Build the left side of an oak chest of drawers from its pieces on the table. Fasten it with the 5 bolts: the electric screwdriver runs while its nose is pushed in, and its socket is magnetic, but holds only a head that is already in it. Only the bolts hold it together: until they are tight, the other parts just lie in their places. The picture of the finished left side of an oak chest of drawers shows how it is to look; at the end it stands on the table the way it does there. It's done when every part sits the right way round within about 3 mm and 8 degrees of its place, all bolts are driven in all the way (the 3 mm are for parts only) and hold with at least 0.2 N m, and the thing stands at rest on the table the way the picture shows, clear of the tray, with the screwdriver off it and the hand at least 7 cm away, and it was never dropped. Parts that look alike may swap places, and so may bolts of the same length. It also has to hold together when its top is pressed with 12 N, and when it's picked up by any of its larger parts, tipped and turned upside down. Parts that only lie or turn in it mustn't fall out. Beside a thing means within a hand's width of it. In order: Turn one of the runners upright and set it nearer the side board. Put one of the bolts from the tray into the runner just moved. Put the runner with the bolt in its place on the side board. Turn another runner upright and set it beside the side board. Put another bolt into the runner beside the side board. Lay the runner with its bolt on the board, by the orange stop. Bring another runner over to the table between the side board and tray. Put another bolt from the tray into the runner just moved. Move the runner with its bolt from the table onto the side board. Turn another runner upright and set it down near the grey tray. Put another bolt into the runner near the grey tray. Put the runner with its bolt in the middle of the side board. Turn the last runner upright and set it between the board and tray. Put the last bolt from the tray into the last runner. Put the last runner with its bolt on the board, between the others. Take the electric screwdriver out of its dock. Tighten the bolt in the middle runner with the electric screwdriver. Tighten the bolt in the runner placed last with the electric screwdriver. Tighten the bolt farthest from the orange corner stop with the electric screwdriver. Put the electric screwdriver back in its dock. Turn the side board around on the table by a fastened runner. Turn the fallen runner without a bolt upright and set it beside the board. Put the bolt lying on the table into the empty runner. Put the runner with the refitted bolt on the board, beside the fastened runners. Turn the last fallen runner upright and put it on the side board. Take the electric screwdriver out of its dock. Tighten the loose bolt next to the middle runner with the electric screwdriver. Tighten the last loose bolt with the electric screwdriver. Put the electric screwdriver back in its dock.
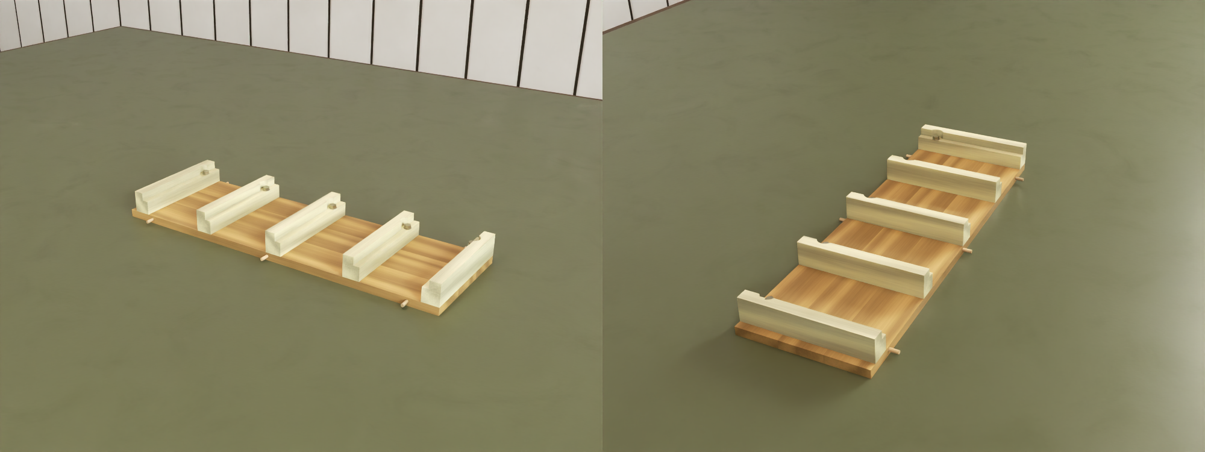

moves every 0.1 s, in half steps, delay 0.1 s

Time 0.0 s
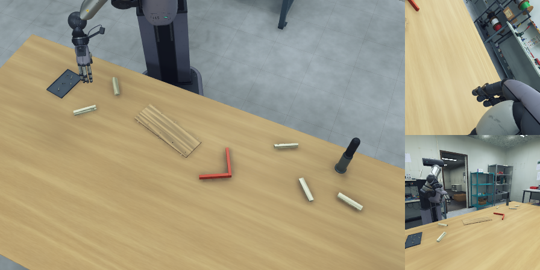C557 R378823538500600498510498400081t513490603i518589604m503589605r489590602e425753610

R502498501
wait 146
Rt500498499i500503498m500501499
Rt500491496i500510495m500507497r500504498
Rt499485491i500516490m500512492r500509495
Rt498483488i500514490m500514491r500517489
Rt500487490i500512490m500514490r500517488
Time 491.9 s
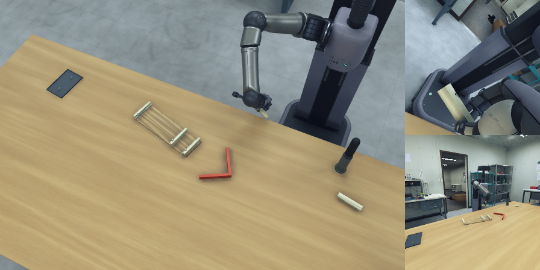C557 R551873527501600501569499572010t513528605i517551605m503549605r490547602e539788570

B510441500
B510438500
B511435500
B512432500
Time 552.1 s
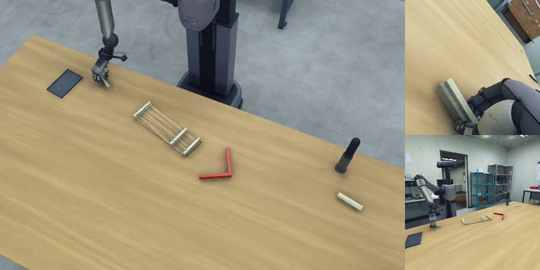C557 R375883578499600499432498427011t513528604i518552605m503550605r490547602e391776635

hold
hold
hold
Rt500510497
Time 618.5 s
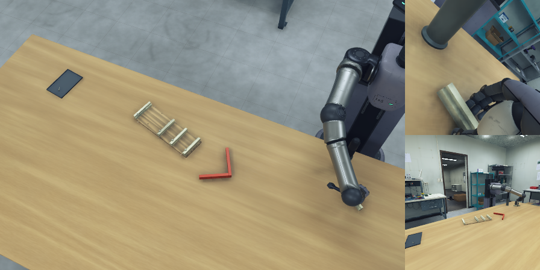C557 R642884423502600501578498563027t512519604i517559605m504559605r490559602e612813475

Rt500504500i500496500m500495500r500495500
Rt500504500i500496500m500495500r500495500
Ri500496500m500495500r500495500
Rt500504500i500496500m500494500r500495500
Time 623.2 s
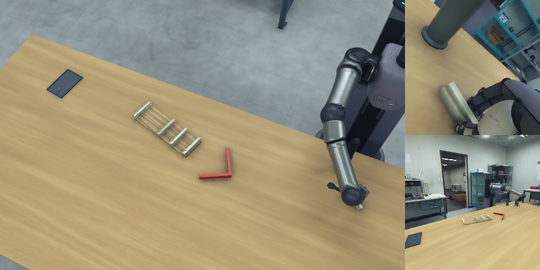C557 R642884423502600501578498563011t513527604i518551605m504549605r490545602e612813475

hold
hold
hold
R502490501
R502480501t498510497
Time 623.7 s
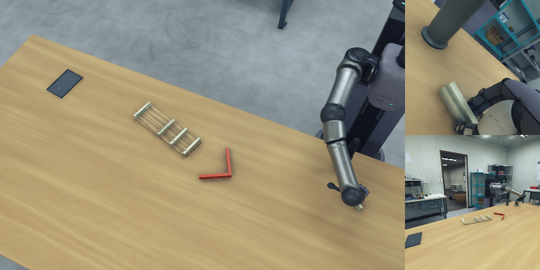C557 R642883423502600501578498563011t513527604i517551605m504549605r490545602e612813475

R498470503500506500500
R491464506500514500500
R477462510500528500500
R465462516500540500500
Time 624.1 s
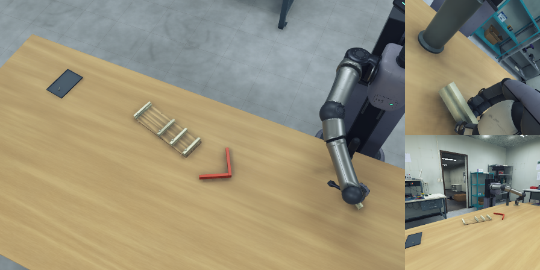C557 R641879424502600500580498559011t513527604i517551605m504549605r490545602e609809477

R448464523500550500500e424468558
R433464530500558500500i500495498
R420466533501562498500
R411466536501564498500
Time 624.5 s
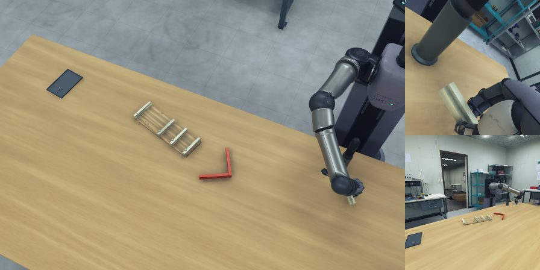C557 R631873427501600500594499535011t512527604i517551605m504549605r490545602e596803488

R407470538501564498500
R404470538500564500500
R403472540500564500500
R401476539500564500500
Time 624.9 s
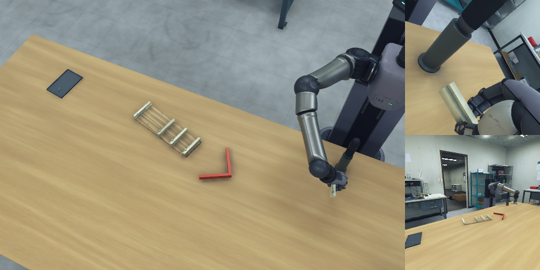C557 R613868434502600499600498494011t512527604i517551605m504549605r490545602e585798503

R400478540500564500500r500497498
R398478539500564500500
R398476539500564500500
R398476539500564500500t499510497
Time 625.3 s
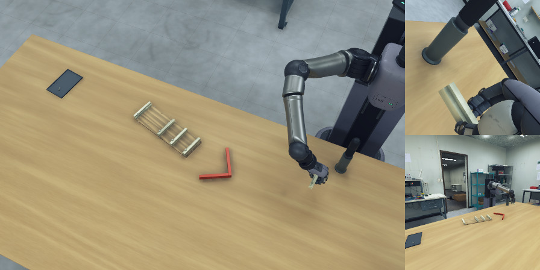C557 R595865440502600499591498459011t512527604i517551605m504549605r489545602e579796518

R400476537500564500500
R398478536502564501500e487504580
R398480536502564501500
R397482538500564500500
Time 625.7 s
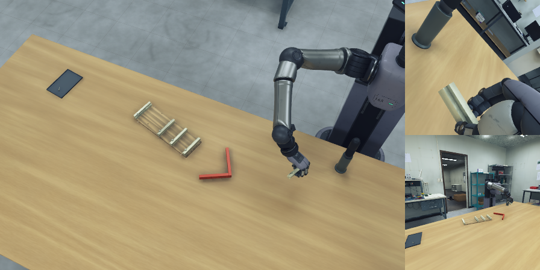C557 R580862446501600499574498432011t512527604i517551605m504549605r489545602e577796532

R396482539500564500500r501498499
R397480541500564500500
R396478539502564501500
R394480538502566501500r500498499
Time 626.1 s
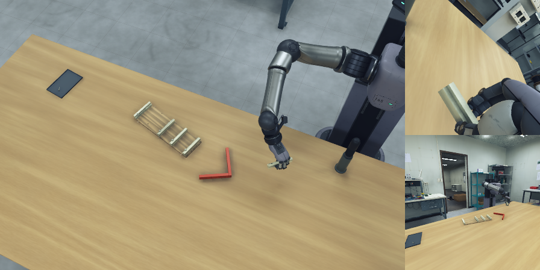C557 R562859453501600498545498411011t512527604i517551605m504549605r490545602e577797542

R394480538500566503500
R394482538499564502500
R397480538499564502500
R400482537500564500500
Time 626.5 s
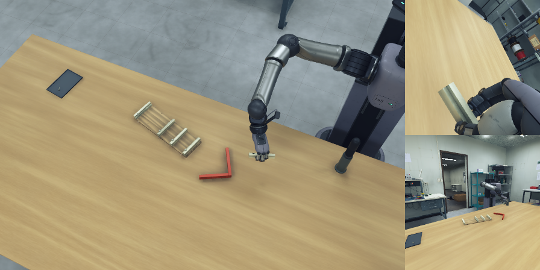C557 R543855461500600498505498400011t512527604i517551605m504549605r490546602e577797547

R402480534502564501500
R403482533502564501500e503488500
R409482532500562503500
R417486531500560503500
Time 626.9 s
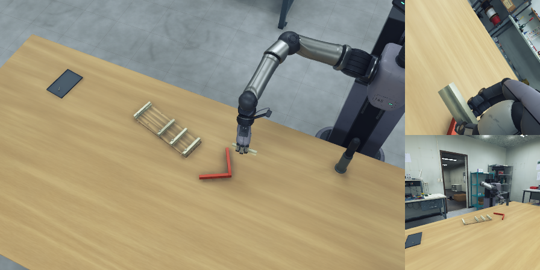C557 R529853466500600498474498404011t512527604i517551605m504549605r490546602e578795547

R428488526499554502500
R440488520500550500500
R452490517500542500500
R465492514502536501500
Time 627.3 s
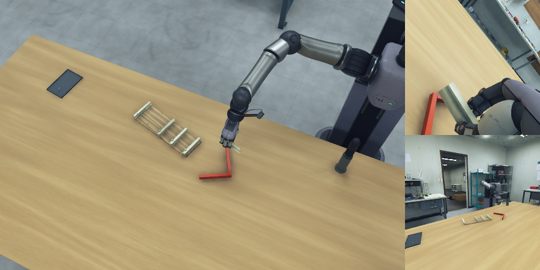C557 R517851471500600498446498416011t512527604i517551605m504549605r490546602e578791544

R477494510502530501500
R484494508500524503500
R492494504499516502500
R496496502
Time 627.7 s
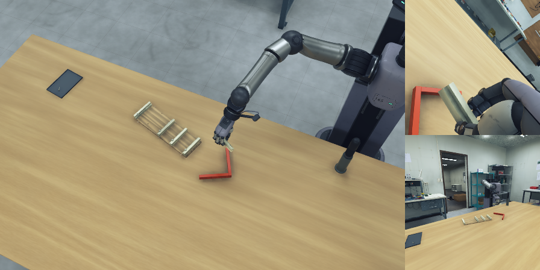C557 R513851473499600499432498427011t512527604i517551605m504549605r490546602e579789542

hold
hold
hold
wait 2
B500498500
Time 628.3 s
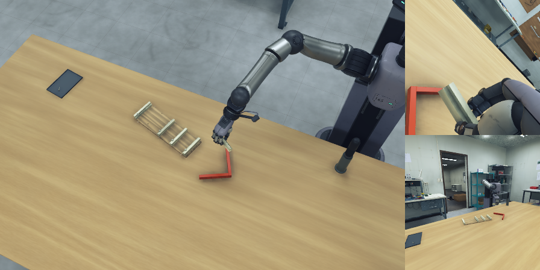C557 R512851473499600498431498428011t512527604i517551605m504549605r490546602e579788542

B498493500
B497486500
B495478500
B493471500
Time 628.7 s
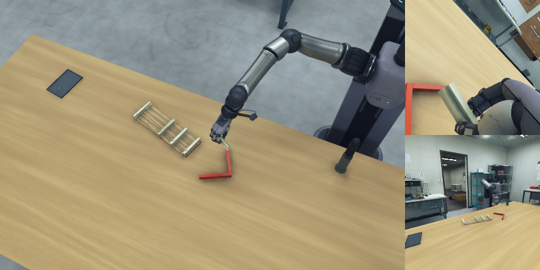C557 R507851478499600498431498428011t512527604i517551605m504549605r490546602e574789546

Rr500499499 B492464500
B491458500
B489452500
B488446501
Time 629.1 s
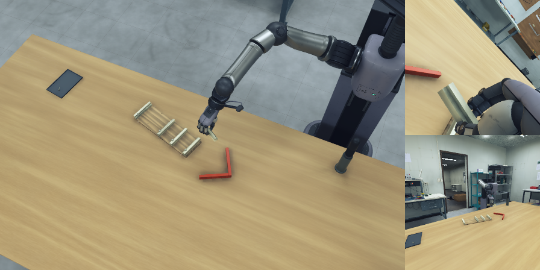C557 R494851488499600498431498428011t512527604i517551605m504549605r489546602e560789557

B487441501
R502498501 B486438500
B485435500
Rr500499500 B485433500
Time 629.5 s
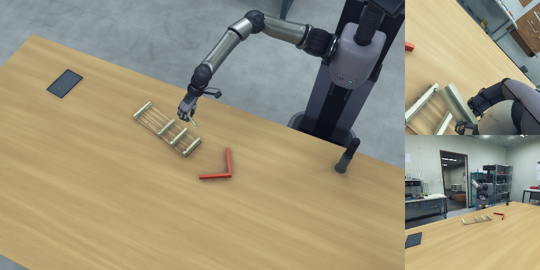C557 R473851506499600498431498428011t512527604i517551605m504549605r489546602e539789575

B484431500
B484430500
Rr501498499 B484430501
B485431500
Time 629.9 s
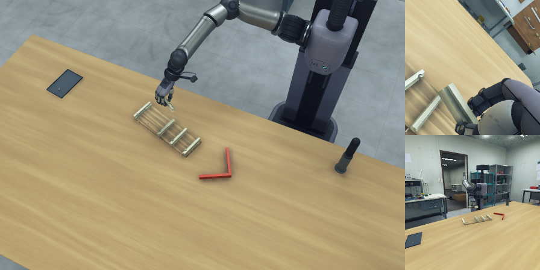C557 R449851525499600498431498428011t512527604i517551605m504549605r489547602e515788594

B485433500
B486435500
Rt500510497 B486438501
B487443500
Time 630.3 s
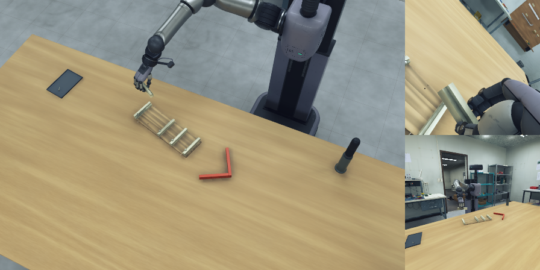C557 R426851543499600498431498428011t512527604i517551605m504549605r490546602e493788612

B488448500
Rr500499499 B490453500
Rm500497498 B491459500
B492466500
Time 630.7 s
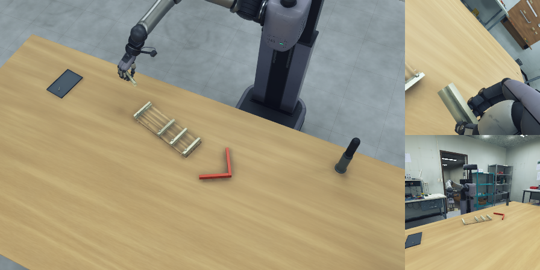C557 R410851557499600498431498428011t512527604i517551605m504549605r490547601e476788626

Rr500499500 B494472501
B495479500
B497487500
Rt501510497
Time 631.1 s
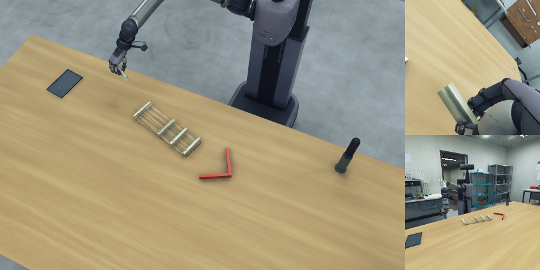C557 R402851563499600498431498428011t512527604i517551605m503549605r490547602e469788632

hold
hold
hold
hold
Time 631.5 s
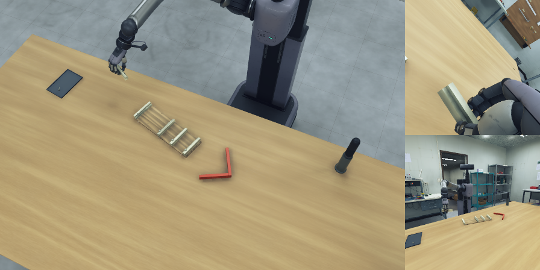C557 R402850563499600498431498428011t512527604i517551605m503549605r490547602e469788632

hold
hold
hold
hold
Rm500497499
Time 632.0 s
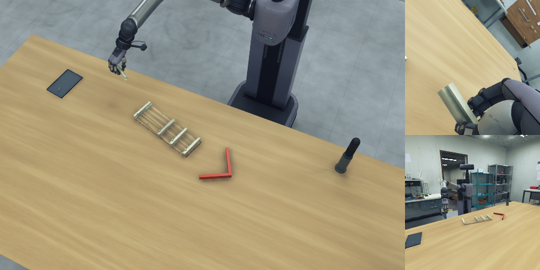C557 R402851563499600498431498428011t512527604i517551605m503549605r490547602e468788632

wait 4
R502502501
R505520504
R507544508500502500500
R506560509
